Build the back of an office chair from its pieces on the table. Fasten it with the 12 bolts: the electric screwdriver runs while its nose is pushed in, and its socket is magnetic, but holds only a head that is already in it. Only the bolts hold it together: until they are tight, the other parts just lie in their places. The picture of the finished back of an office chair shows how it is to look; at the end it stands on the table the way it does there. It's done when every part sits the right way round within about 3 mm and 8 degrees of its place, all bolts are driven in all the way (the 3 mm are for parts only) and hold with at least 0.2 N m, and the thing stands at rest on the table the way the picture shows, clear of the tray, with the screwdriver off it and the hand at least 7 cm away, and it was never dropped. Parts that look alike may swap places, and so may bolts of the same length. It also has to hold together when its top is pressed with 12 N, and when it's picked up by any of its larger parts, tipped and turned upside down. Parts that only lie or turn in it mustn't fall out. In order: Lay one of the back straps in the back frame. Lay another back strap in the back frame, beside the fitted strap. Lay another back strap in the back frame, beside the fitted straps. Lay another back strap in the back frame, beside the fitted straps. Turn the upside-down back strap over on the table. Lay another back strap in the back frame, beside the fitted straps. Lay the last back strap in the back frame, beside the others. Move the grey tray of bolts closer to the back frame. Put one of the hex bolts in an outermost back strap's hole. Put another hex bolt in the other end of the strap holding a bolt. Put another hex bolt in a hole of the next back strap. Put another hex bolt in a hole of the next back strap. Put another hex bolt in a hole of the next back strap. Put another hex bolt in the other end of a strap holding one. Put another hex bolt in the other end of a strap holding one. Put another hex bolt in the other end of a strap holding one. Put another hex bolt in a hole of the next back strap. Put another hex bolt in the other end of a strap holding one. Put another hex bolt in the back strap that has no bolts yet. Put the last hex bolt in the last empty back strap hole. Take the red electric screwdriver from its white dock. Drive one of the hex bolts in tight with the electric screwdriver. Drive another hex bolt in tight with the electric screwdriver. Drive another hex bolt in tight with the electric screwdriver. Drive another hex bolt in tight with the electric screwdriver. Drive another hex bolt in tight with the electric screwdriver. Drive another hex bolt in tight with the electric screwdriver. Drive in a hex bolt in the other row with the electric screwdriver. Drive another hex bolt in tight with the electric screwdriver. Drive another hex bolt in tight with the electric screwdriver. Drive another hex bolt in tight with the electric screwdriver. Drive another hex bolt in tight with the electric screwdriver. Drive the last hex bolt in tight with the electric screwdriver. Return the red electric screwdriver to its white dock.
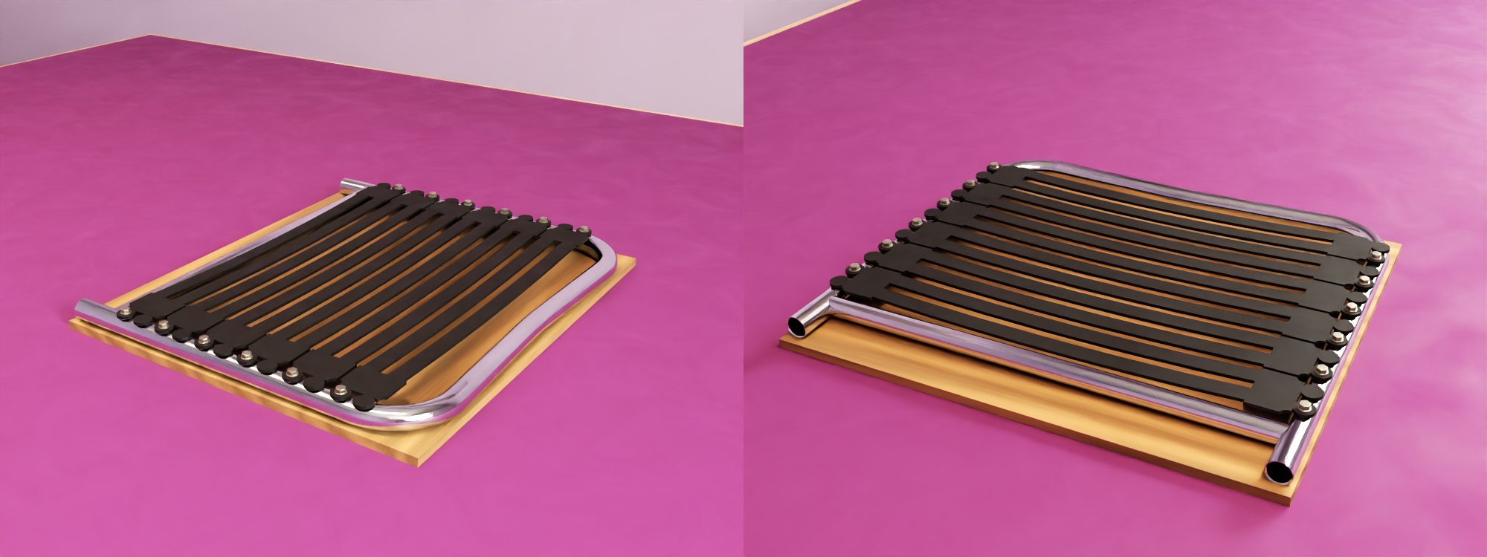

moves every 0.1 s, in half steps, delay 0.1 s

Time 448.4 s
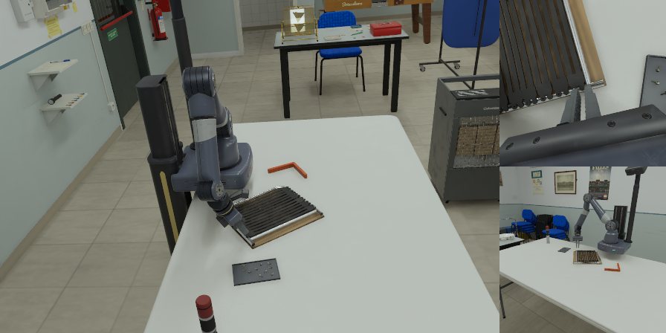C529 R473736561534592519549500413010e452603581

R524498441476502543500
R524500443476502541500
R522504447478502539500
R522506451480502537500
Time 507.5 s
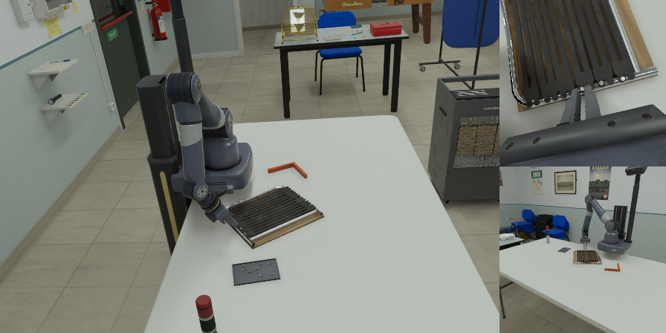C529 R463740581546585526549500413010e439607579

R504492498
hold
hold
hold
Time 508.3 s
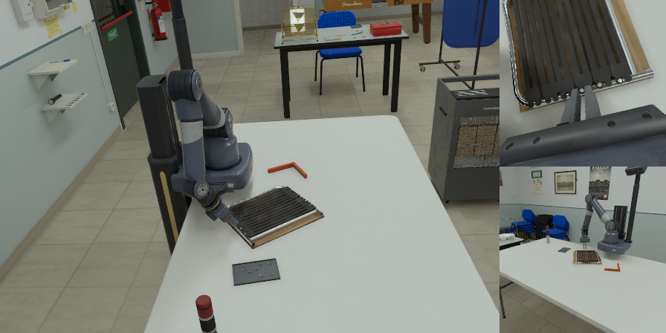C529 R464739581546585526549500413010e439606580

hold
hold
hold
hold
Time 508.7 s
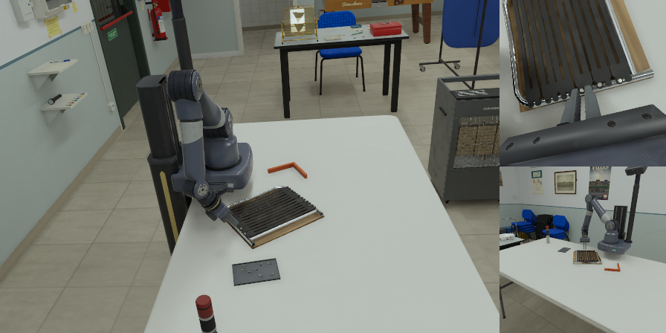C529 R464739581546585526549500413010e439606580

hold
hold
hold
hold
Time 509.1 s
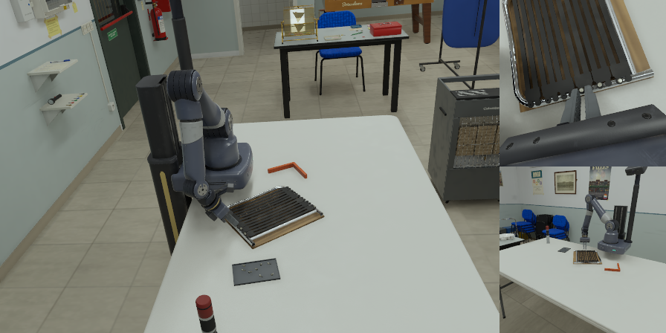C529 R464739581546585526549500413010e439606580

hold
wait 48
R500498500
R502490494492494498500
R507480484484488495500
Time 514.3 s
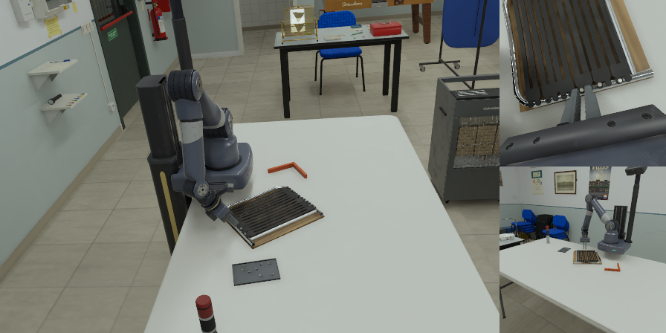C529 R464738581546585525550499413010e439606580

R515478465470478489500
R522482449457468484500
R523488437449460484500
R525494429445454484500
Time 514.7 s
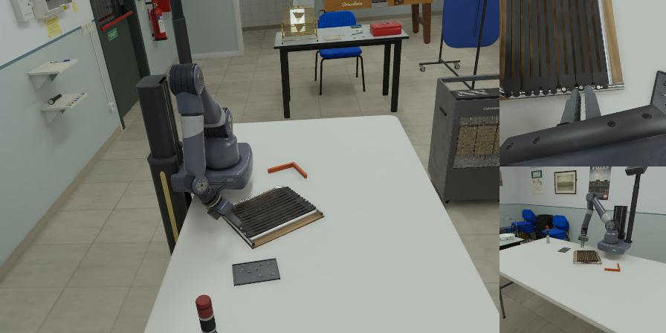C529 R467734572550586513564473428010e441602584

R525496425443452486500
R527498425442452490500
R527498423440452497500
R527500421440452499500
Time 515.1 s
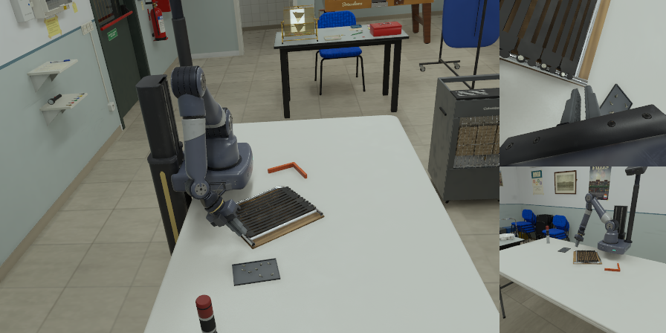C529 R473734555556583495579445473010e442603582

R527500421440452503500
R525502425440454505500
R527504427438456509500
R525506427438456513500
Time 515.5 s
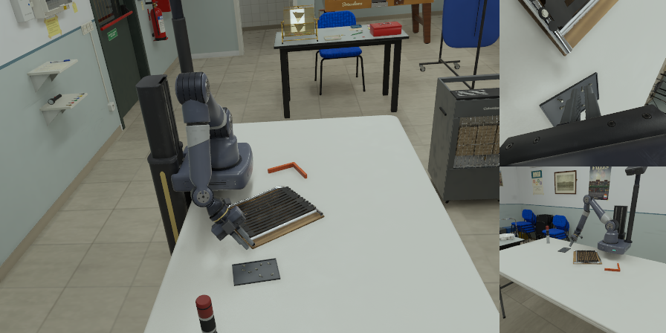C529 R478734538559578479580447528010e446607578

R525512431441456517500
R523520433443458518500
R518522445451464518500
R512520457459470518500
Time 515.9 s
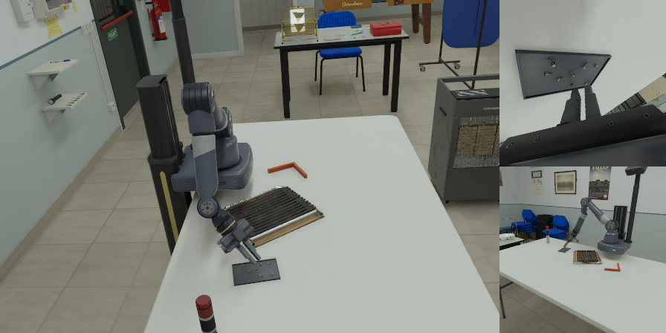C529 R483738522558573464569479569010e449614573

R507514472471480513500
R505508486482488509500
R504504494490494504500
hold
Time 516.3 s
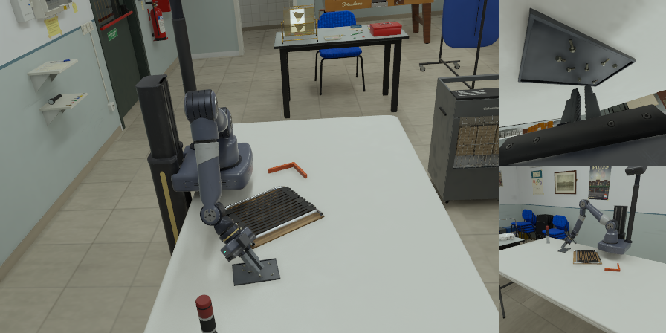C529 R485741517557571459559499580010e451619569

hold
hold
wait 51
R502502502500498500500
R502508502500494500500
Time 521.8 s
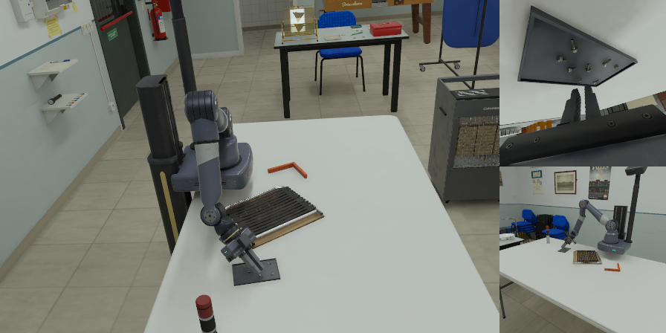C529 R485741516558570458559500581010e451620569

R502510500
R502508500
R502508502
R500508502
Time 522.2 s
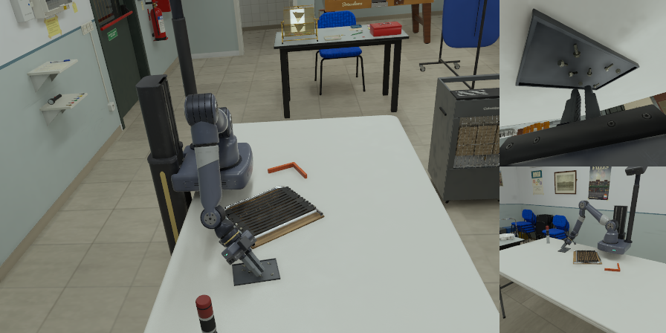C529 R486743516559570460557500582010e451622568

R500506502
R500504502
R502502502
R502502502
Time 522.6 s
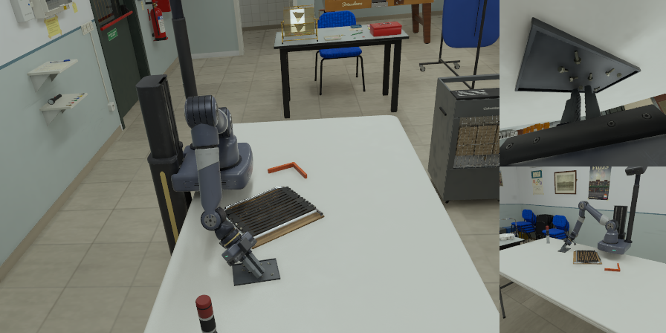C529 R486745516559570460557500582010e451623567

hold
R500502500
hold
hold
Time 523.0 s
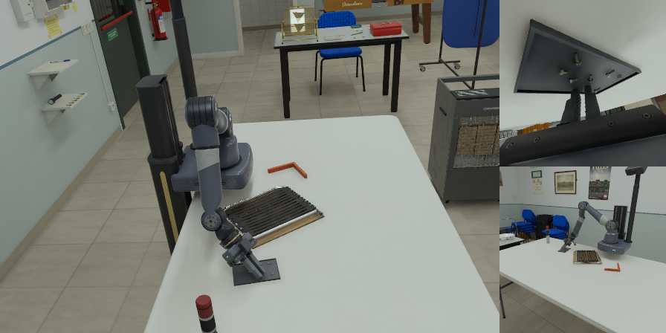C529 R486745516559570460557500582010e451623567

R500500500500500500490
hold
R500500502
hold
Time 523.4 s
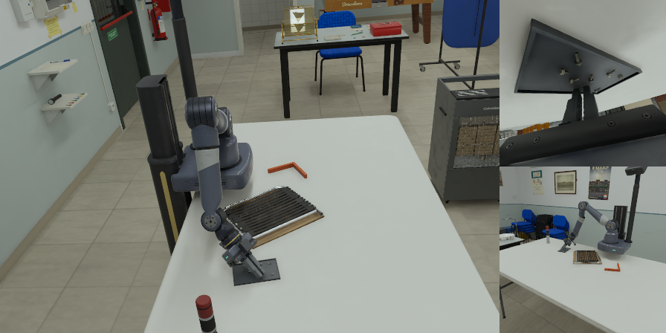C529 R486745516559570460557500582006e451624567

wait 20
R500496502
R500490502
R500484500
R498480508504504498500
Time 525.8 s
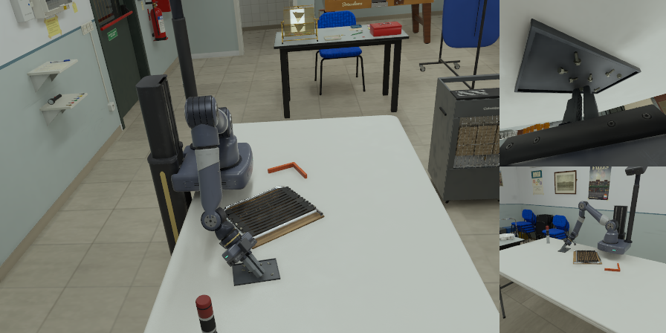C529 R486745516559570460557499582006e451623567

R495476518512510495500
R490474536526518491500
R482472557541530484500
R475472573551538482500
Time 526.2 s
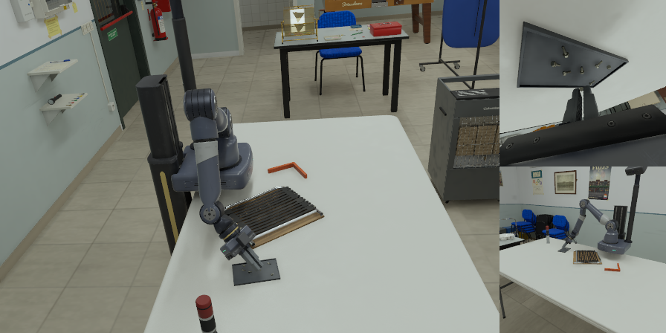C529 R484740520558572463563489577006e451617571

R472472583557542484500
R472480589560546487500
R472490587560546489500
R470496587560546491500
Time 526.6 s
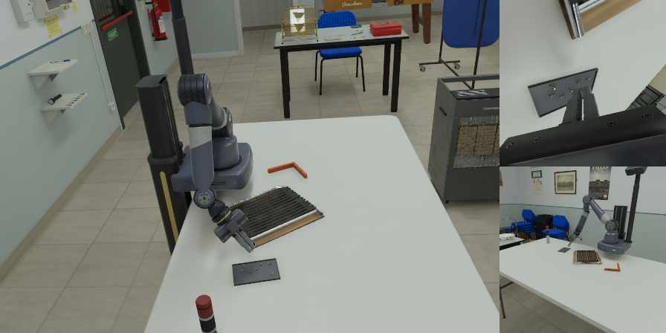C529 R479734538557578475579455541006e447608578

R466500588558546496500
R466502586558546500500
R468506583558548502500
R469510581558548504500
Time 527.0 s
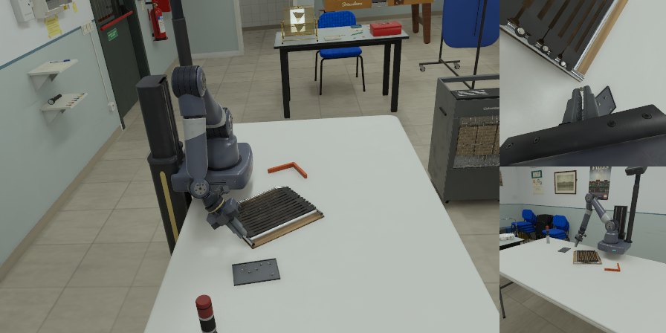C529 R471734557555583491582445488006e442603583

R471510579556548508500
R471510577556548510500
R471510575557548514500
R473512565551542516500
